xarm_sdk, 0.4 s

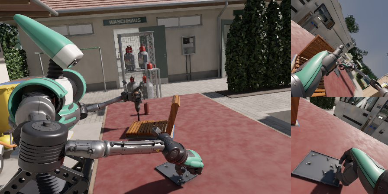R 562 -294 26, -4 32 -95, 95 31 6, 0, tips 18 36 106, 18 58 108, 7 43 74, -10 40 66, -22 39 60. L 431 239 219, -27 -96 7, -96 26 -9, 0, tips 67 -95 79, 22 -48 81, 5 -45 80, -11 -39 76, -29 -45 77. Base. Camera 361 -936 481, 11 97 -22, 99 -14 -9
right.set_servo_cartesian([562.3, -294.3, 26.4, 176.1, -18.2, 109.1])
right.set_gripper_position(0)
right.move_thumb(17.7, 35.9, 106.5)
right.move_index(18.3, 57.8, 108.0)
right.move_middle(6.7, 43.4, 73.7)
right.move_ring(-9.9, 40.4, 65.8)
right.move_little(-21.6, 38.9, 59.8)
left.set_servo_cartesian([430.8, 238.9, 219.4, -49.5, -83.5, 124.1])
left.set_gripper_position(0)
left.move_thumb(67.4, -94.7, 79.2)
left.move_index(21.7, -48.2, 81.2)
left.move_middle(4.6, -45.1, 79.8)
left.move_ring(-11.4, -39.1, 76.5)
left.move_little(-28.6, -45.4, 76.5)
base.move(0.0, 0.0, 0.0)

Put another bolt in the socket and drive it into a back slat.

right.set_servo_cartesian([562.8, -293.9, 26.1, 176.2, -18.2, 109.1])
right.move_thumb(17.6, 35.9, 106.5)
right.move_index(18.5, 57.6, 107.8)
right.move_middle(6.6, 43.5, 73.7)
right.move_ring(-10.0, 40.5, 65.2)
right.move_little(-21.5, 38.9, 59.9)
left.set_servo_cartesian([431.5, 239.2, 215.6, -40.8, -83.0, 115.5])
left.set_gripper_position(2)
left.move_thumb(64.9, -95.8, 79.3)
left.move_index(21.7, -47.3, 78.1)
left.move_middle(4.7, -44.2, 76.6)
left.move_ring(-11.4, -39.3, 72.8)
left.move_little(-28.7, -45.2, 75.4)
base.move(-0.1, -0.1, 0.0)
